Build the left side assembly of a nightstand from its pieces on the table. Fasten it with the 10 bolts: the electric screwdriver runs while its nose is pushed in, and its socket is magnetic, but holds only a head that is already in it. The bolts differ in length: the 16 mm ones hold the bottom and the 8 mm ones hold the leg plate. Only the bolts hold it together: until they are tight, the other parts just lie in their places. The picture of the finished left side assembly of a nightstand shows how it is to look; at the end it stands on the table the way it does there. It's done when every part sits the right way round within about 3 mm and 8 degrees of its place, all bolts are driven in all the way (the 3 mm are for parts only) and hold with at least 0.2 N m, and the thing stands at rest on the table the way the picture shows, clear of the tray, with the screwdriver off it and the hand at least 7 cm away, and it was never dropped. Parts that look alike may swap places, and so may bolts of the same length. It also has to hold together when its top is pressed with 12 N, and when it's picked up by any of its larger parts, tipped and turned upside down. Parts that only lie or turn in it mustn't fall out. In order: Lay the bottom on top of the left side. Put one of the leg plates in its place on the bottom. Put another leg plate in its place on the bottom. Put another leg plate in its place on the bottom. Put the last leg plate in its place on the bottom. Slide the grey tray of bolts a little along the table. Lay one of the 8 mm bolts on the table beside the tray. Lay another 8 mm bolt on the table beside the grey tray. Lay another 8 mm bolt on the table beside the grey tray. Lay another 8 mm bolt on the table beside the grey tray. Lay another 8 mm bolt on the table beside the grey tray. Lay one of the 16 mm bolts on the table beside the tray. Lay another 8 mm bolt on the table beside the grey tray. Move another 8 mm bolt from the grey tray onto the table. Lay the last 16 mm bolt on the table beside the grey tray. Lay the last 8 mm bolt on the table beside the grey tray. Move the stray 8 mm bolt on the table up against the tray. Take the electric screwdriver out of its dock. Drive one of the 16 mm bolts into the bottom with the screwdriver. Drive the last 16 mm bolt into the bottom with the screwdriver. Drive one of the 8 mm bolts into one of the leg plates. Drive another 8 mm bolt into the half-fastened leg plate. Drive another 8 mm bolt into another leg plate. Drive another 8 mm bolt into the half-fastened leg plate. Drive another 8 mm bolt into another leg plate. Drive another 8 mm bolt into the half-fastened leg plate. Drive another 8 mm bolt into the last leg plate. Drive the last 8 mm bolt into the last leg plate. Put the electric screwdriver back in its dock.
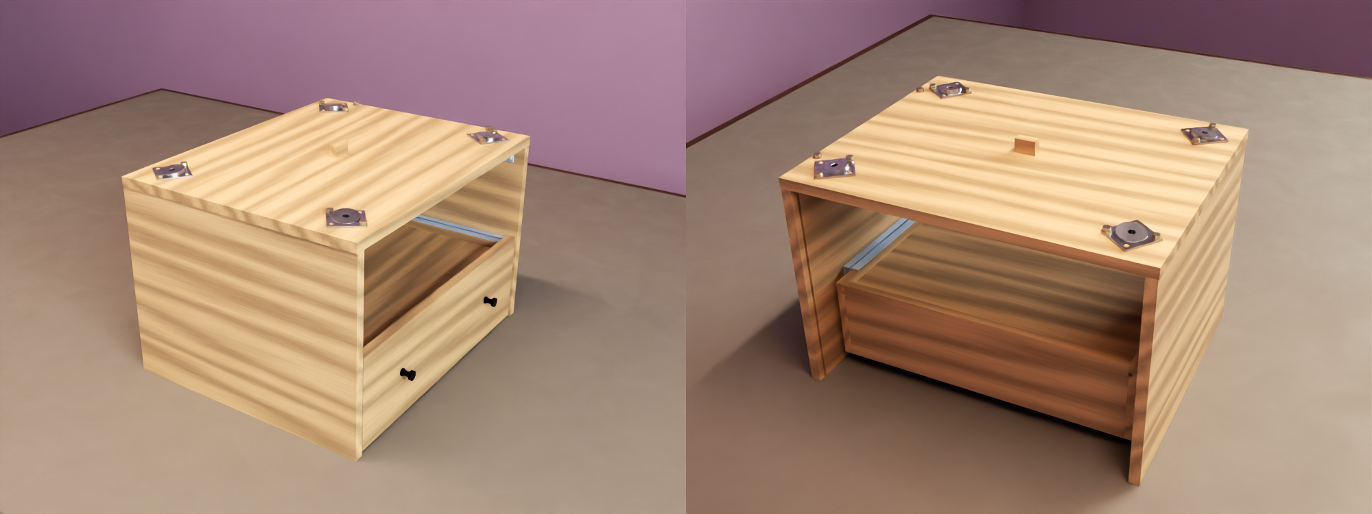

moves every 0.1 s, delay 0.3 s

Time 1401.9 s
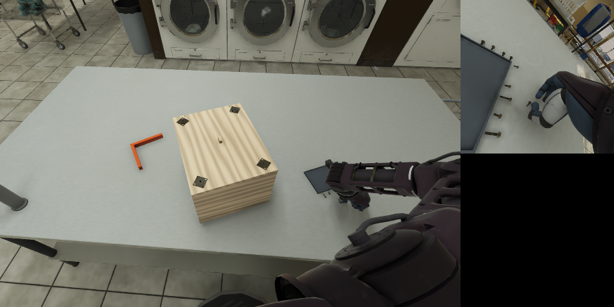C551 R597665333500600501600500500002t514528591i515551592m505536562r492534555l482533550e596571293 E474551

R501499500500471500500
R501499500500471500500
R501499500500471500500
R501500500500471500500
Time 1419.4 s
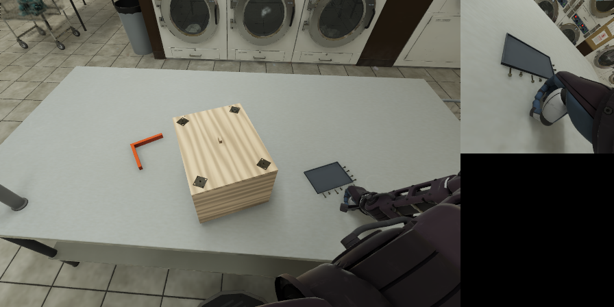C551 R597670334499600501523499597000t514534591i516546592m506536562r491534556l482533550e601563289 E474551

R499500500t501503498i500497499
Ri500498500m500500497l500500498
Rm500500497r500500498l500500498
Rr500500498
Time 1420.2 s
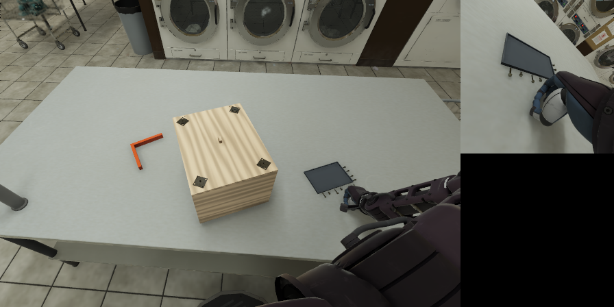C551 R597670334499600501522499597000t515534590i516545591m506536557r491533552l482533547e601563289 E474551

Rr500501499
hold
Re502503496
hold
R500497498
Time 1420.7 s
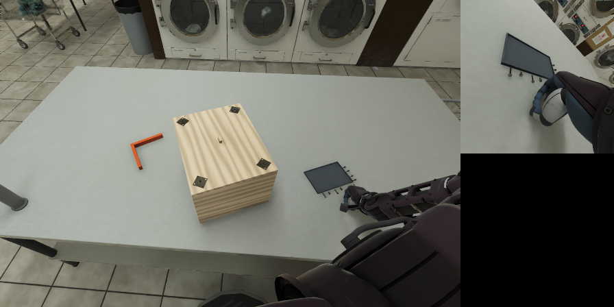C551 R597670334499600501522499597000t515534590i516545591m506537555r491535550l482534545e601563289 E474551

R499494499
R500493500
R502493500
R504492499
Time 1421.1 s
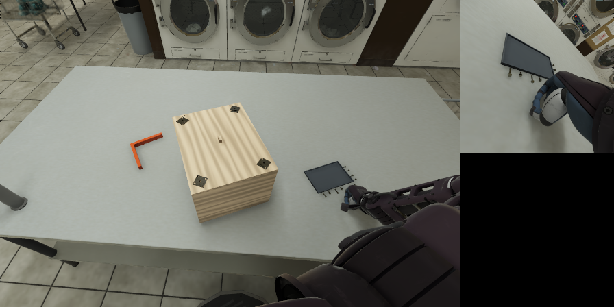C551 R597668334499600501522500597000t515534589i516545591m506537555r492535550l482534545e601562288 E474551

R505493498
hold
R501498500t500502500
R500499500
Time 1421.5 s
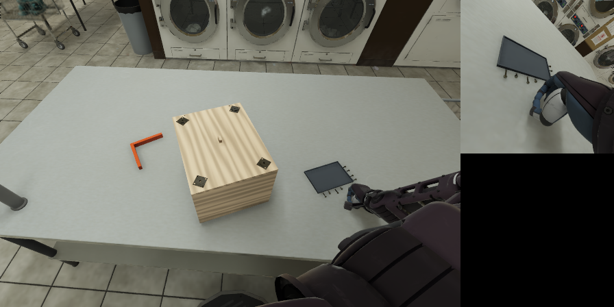C551 R598666333499600501523499597000t515534589i516545591m506537555r492535550l482534545e601559289 E474551

hold
Rt500502499i501497498
hold
R499500500500501500500
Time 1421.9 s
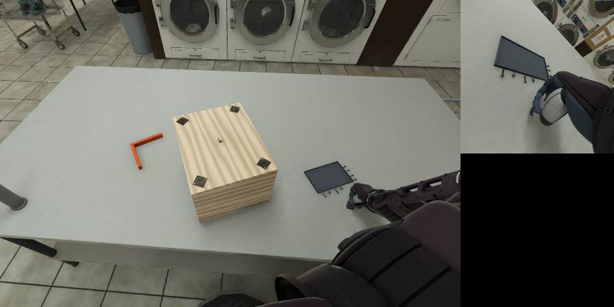C551 R599665333499600501523500597000t515534590i516545591m506537555r492535550l482534545e601558289 E474551

R499500502499505500500
R500500505500509500500
R500499506500511500500
R500499506500511500500
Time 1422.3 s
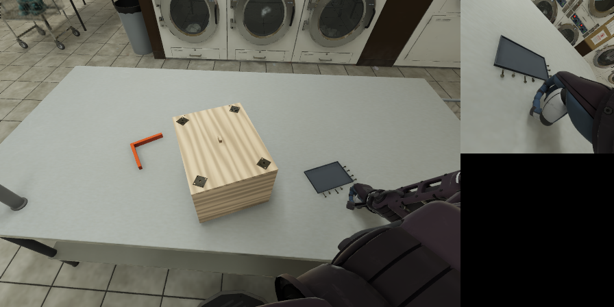C551 R599665333499600500524500597000t515534590i516545591m506537555r492535550l482534545e601558289 E474551

R500499507500511500500
R500499506500511500500
R500499506500511499500
R500499506500511499500
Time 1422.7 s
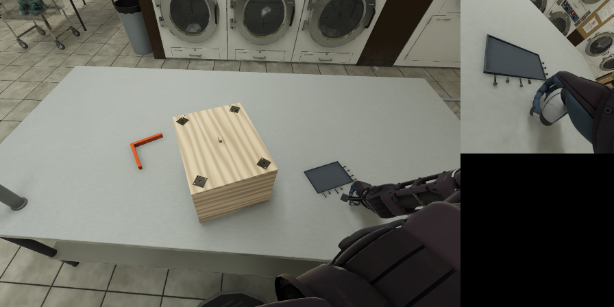C551 R599665336499600500539500592000t515534590i516545591m506537555r492535550l482534545e601559289 E474551

R500499505500511500500
R500498506500512500500
R500499506500512500500
R500499506500511500500
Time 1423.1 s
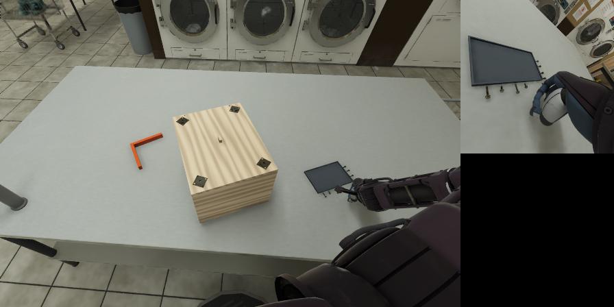C551 R600665339500600500553500585000t515534590i516545591m506537555r492535550l482534545e601561290 E474551

R500500505500511500500
R500499506500511499500
R501499506500511499500
R500499506500511500500
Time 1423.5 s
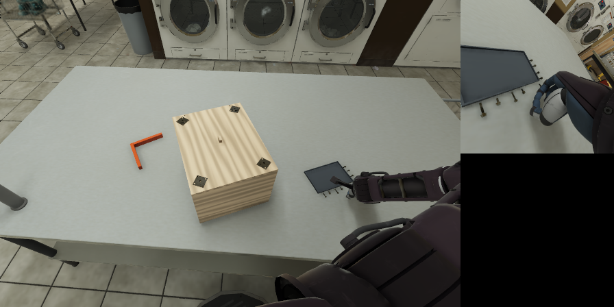C551 R600665341499600500567500575000t515534590i516545591m506537555r492535550l482534545e600563290 E474551

R500499506500511500500
R500499507500512500500
R500499506500511500500
R501499506500511500500
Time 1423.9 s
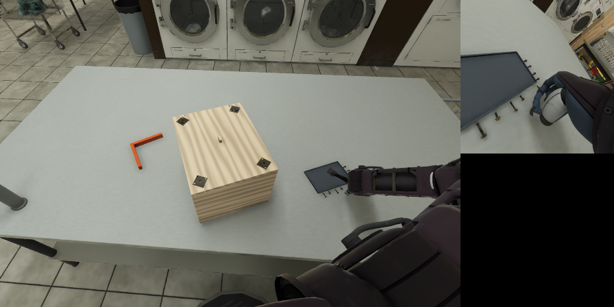C551 R601664344500600500578500563000t515534590i516545591m506537555r492535550l482534545e599566290 E474551

R501500505500511500500
R500499506500512499500
R500499506500512499500
R500499506500511500500
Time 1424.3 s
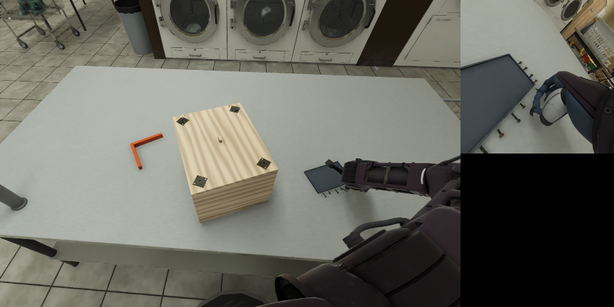C551 R602664347499600500587500549000t515534590i516545591m506537555r492535550l482534545e598570291 E474551

R500501504500509500500
R500504503500506500500
R499507501500503500500
R499508500
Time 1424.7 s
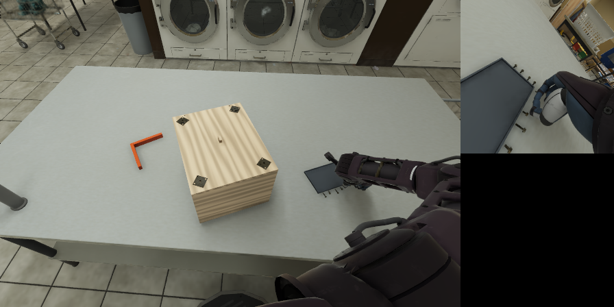C551 R602664349500600500594500534000t515534590i516545591m506537555r492535550l482534545e596574292 E474551

R499508499
R500507499
R500504500
hold
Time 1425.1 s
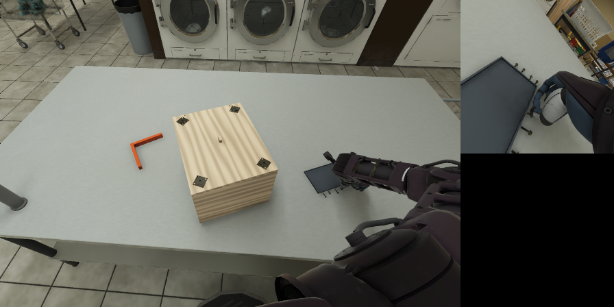C551 R602667350499600500595500530000t515534590i516545591m506537555r492535550l482534545e594577293 E474551

hold
Rt500502500
hold
hold
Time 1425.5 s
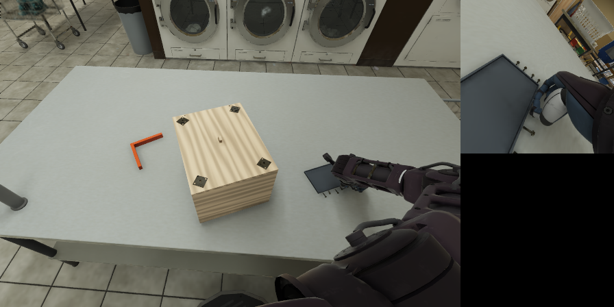C551 R603669350499600500595500530000t515534590i516545591m506537555r492535550l482534545e593579293 E474551

Rt500501500i500498499
Rt500500499i500500499
Rt500497500i500502500
hold
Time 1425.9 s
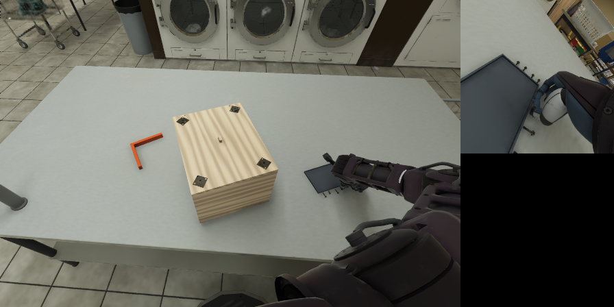C551 R603669350499600500595500530000t515535590i516545591m506537555r492535550l482534545e593579293 E474551

Ri500502500
hold
hold
hold
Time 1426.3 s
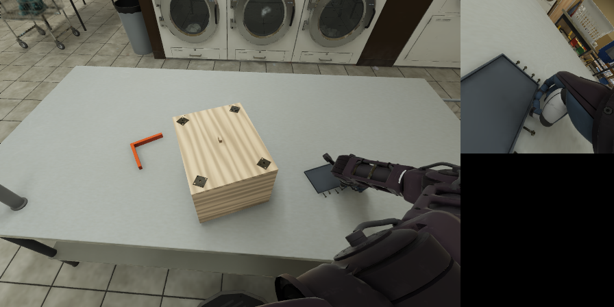C551 R603669350499600500595500530000t515532590i516546591m506537555r492535550l482534545e593579293 E474551

hold
hold
hold
hold
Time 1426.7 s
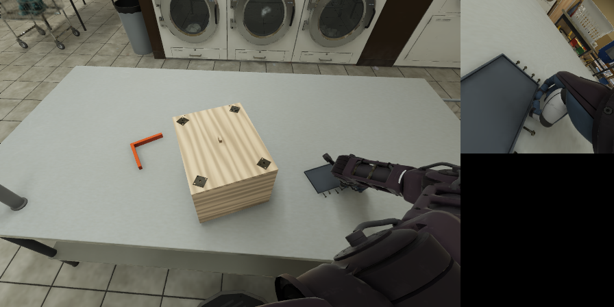C551 R603669350500600500595500530000t515532590i516547591m506537555r492535550l482534545e593579293 E474551

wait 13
Rt500499499
hold
hold
hold
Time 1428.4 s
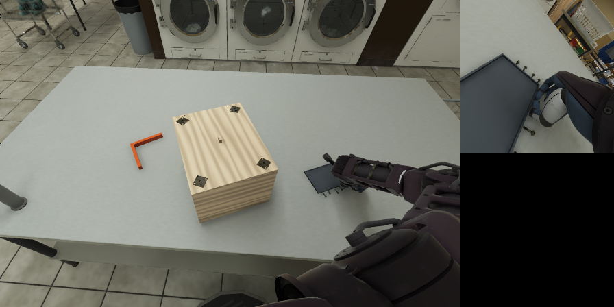C551 R603669350500600500595500530000t515532590i516547591m506537555r492535550l482534545e593579293 E474551

Rt500501501
hold
hold
hold
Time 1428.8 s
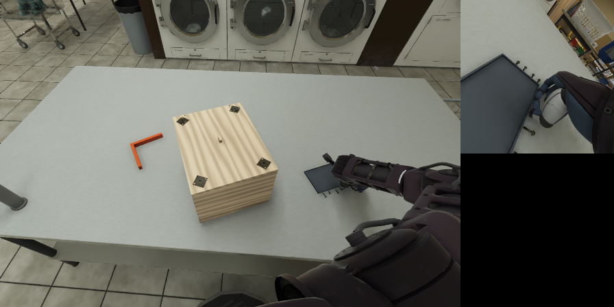C551 R603669350500600500595500530000t515531589i516547591m506537555r492535550l482534545e593579293 E474551

hold
hold
hold
hold
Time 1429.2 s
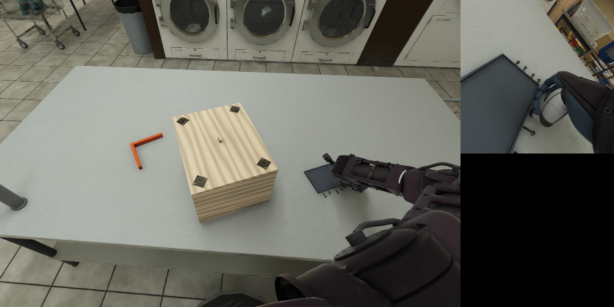C551 R603669350500600500595500530000t515532590i516547591m506537555r492535550l482534545e593579293 E474551

hold
hold
hold
hold
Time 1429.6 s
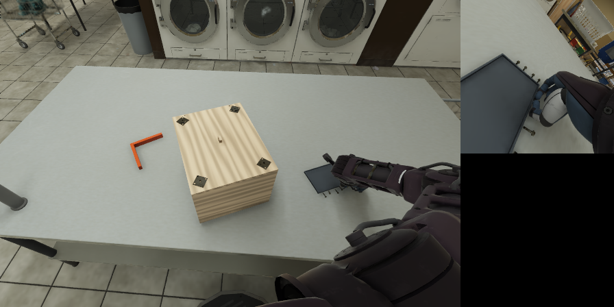C551 R603669350500600500595500530000t515532590i516547591m506537555r492535550l482534545e593579293 E474551

hold
hold
Rt500499500
hold
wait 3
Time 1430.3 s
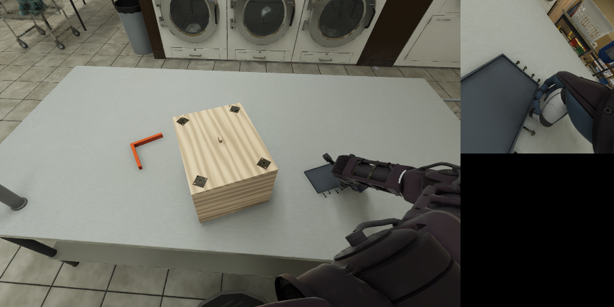C551 R603669350500600500595500530000t515532590i516547591m506537555r492535550l482534545e593579293 E474551

hold
Rt500501499
hold
hold
